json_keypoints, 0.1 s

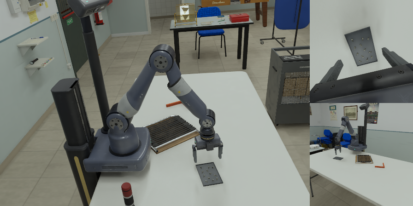R 464 -33 99, 0 0 -100, 98 21 0, 110. Base. Camera 389 -1074 986, -13 87 -48, 99 9 -10
{"arm": {"points": [463.9, -32.7, 218.6, 400.5, -46.0, 98.6, 527.4, -19.1, 98.6]}, "base": [0.0, 0.0, 0.000]}

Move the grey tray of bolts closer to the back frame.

{"arm": {"points": [465.0, -35.0, 206.4, 401.5, -48.2, 86.4, 528.5, -21.3, 86.4]}, "base": [0.0, -0.1, 0.000]}
